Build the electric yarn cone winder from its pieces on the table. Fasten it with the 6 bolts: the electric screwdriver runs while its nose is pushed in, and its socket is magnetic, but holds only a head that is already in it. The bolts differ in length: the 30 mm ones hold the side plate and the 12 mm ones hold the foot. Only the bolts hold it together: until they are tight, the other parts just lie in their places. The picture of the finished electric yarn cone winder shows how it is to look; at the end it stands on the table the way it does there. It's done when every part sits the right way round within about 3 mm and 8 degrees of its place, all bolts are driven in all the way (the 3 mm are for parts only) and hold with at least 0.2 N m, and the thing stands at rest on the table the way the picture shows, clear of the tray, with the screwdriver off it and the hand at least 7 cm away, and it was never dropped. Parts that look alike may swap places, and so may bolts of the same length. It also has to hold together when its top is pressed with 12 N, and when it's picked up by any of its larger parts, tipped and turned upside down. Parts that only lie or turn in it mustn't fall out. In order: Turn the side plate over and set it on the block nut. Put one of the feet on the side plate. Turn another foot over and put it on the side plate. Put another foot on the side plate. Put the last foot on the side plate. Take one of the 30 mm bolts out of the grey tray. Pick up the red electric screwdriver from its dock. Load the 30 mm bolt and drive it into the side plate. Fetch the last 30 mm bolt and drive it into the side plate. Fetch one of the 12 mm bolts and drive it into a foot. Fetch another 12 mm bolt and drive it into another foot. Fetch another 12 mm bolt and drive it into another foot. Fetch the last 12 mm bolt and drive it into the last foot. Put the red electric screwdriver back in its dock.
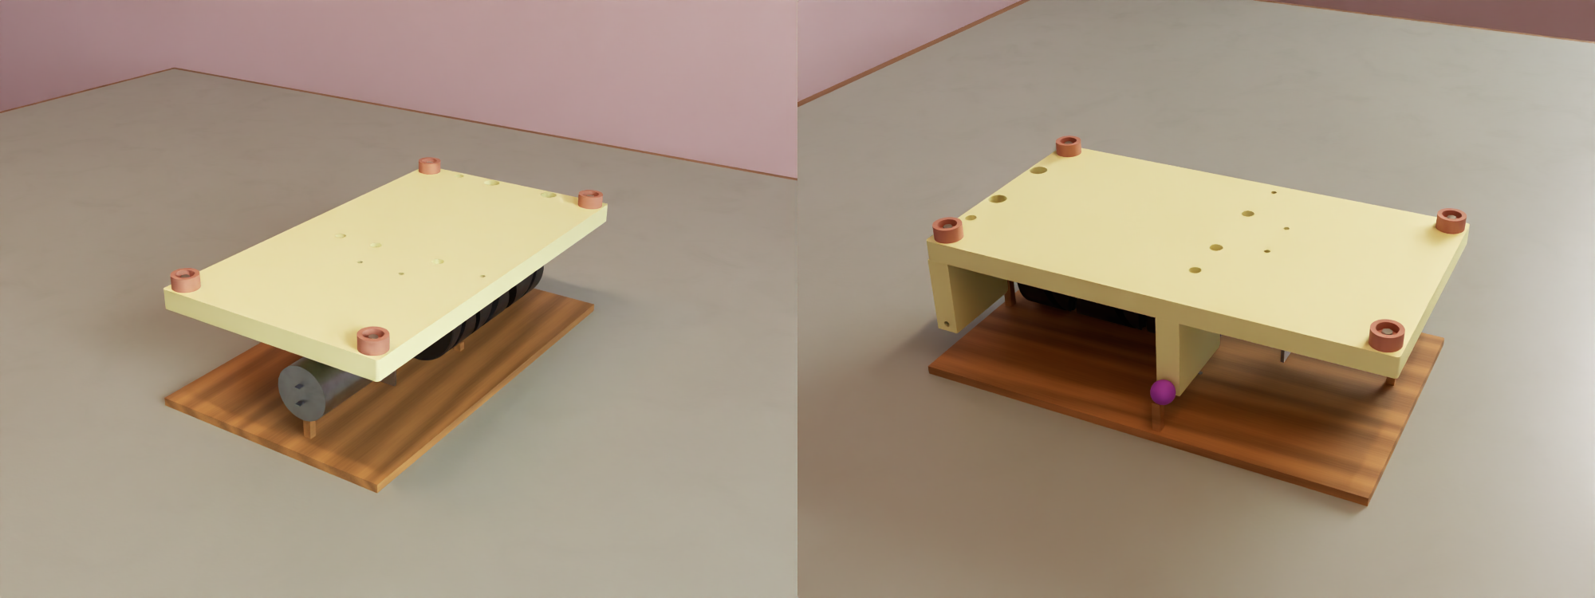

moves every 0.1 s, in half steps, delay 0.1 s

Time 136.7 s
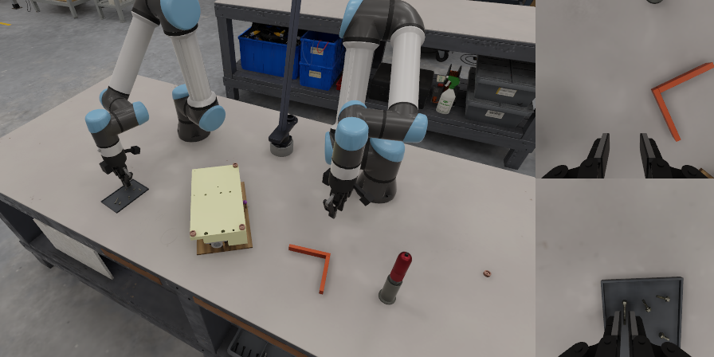C544 R359722475500600500578500438008 L546694412499600499432499427034

L610512486
L605512486500498496500
L608512482500496496500
L606510483501496497500
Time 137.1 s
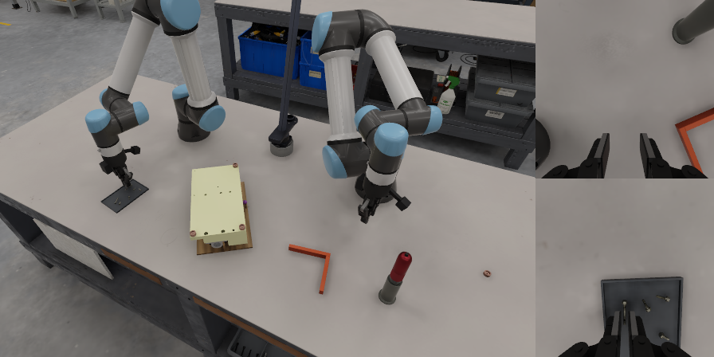C544 R359722475500600500578500438008 L570697409499600499434498425034

L606510483
L606512479501498497500
L608512474501496497500
L606514470
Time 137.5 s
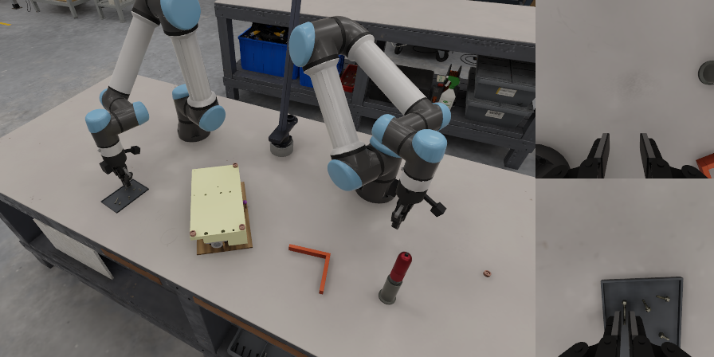C544 R359722475500600500578500438008 L592700406499600499435499424034

L608518465
L603522460499498498500
L599524456499496498500
L596530450
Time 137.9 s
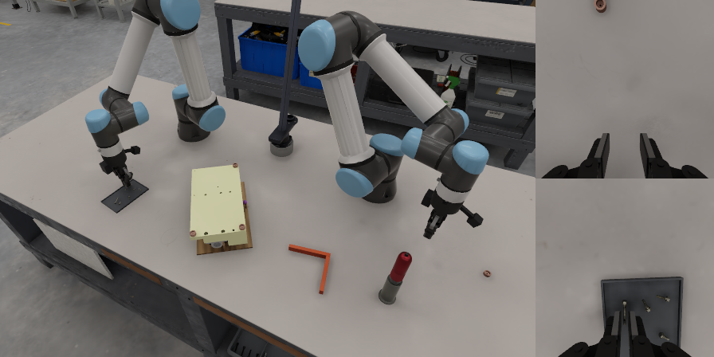C544 R359722475500600500578500438008 L615703399499600500437499423034

L594530447498498496500
L596534446
L600534449499498498500
L594536451499498498500
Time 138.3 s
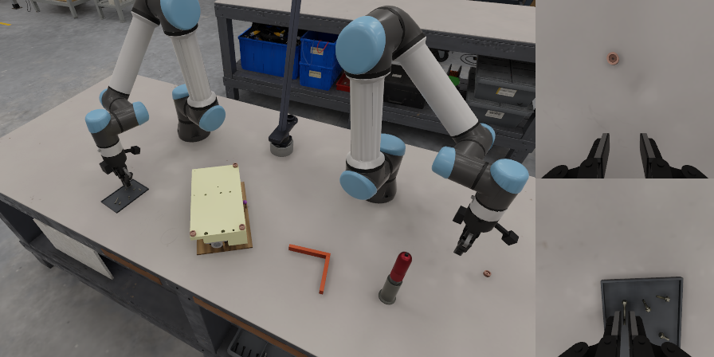C544 R359722475500600500578500438008 L638710387499600500438499421034

L587540451
L564540462498498496500
L538536482
L517522494
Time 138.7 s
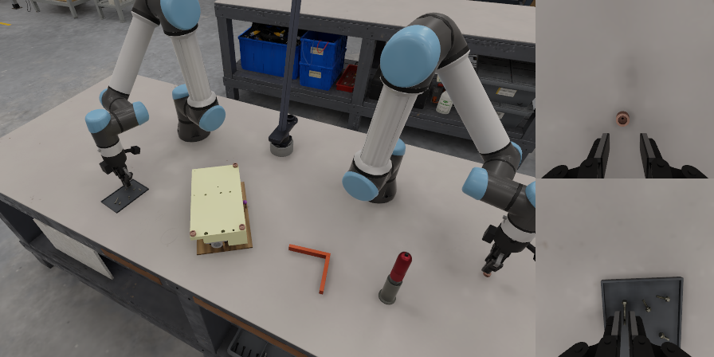C544 R359722475500600500578500438008 L654717379499600500439500421034

hold
hold
L500500500500500500500
L500500500
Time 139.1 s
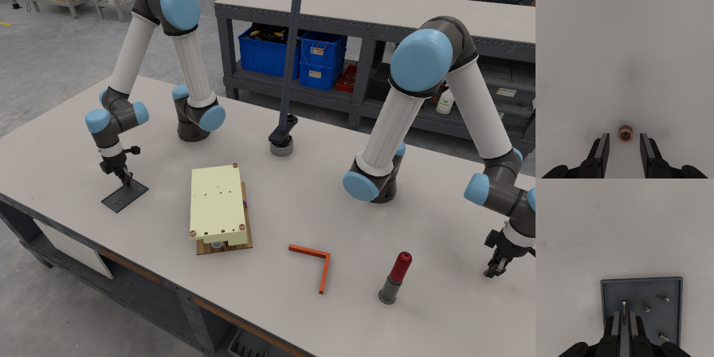C544 R359722475500600500578500438008 L657721377501600500439500420034

hold
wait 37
R500504500 L500504500
R499508498 L497512499
R501512497500498500500 L497518499
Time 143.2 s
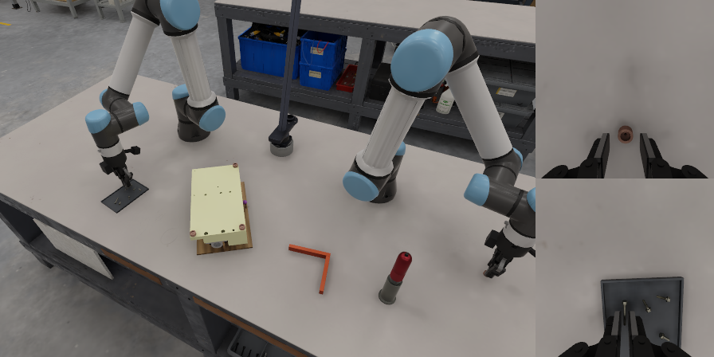C544 R359723475500600500578500438008 L657722377500600500440500420034

R501512497 L500518500500500500478
R500510500 L502512499
R500506500 L500506500
R500504500
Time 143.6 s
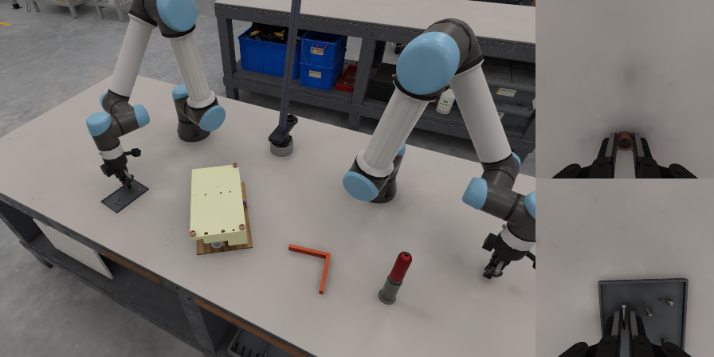C544 R359725474500600500579500439008 L657725377500600500439500420018

R500504500
L500502500500500500493
L500502500500500500504
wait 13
R500502500500500500495
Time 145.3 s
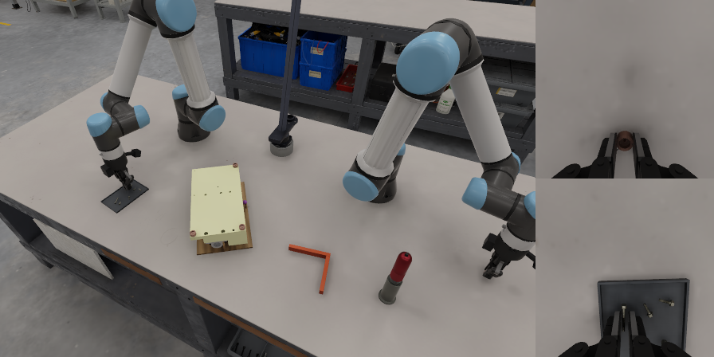C544 R359725474500600500579500439008 L657725377500600500439500420018

hold
hold
hold
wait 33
L498488501
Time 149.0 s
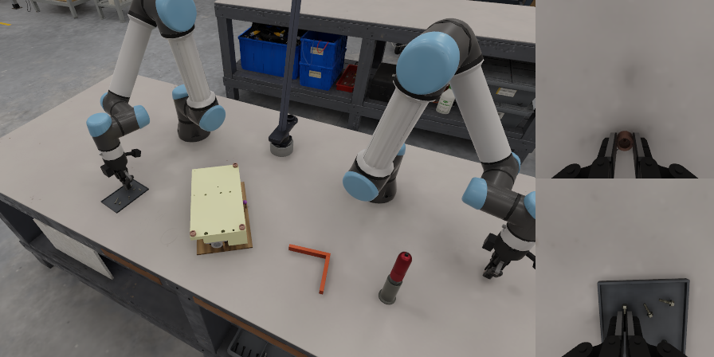C544 R359725474500600500579500439002 L657725377500600500439500420018

L494470501
L477454507500502500500
L452448520500504500500
L429450532500506500500
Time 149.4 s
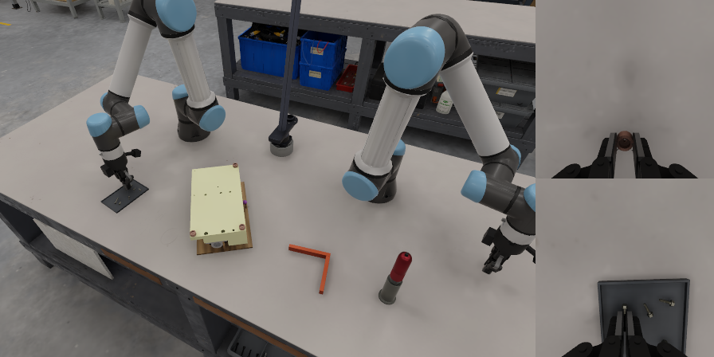C544 R359725474500600500579500439002 L653718378501600499439500421018

L414460538500508500500
L407470541501508502500
L403474543503508501500
L403476543503508501500
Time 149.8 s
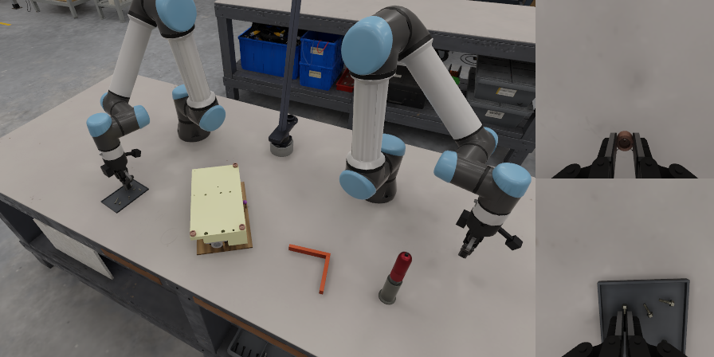C544 R359725474500600500579500439002 L634710387501600499434500424018

L403478543501510502500
L403482543501510502500
L401484540501510502500
L402484537502510504500
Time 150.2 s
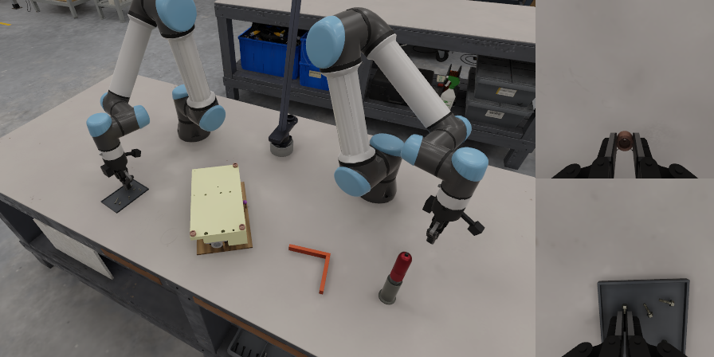C544 R359725474500600500579500439002 L616706395502600499430500429018

L405484538502510504500
L404486541501510502500
L404486541501510502500
L400486542502510504500
